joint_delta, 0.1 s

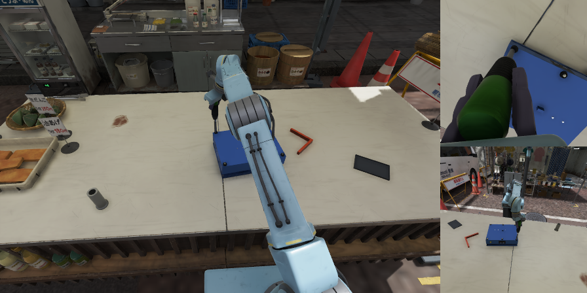R joints -15 63 -21 40 12 77 110, 800 151 257, 24 22 -94, 71 -70 1, 30. Torso joints 560. Base. Camera 21 180 789, 69 -4 -72, -6 -100 0

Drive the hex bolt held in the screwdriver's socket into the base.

R500497501507502497498470 B500500500
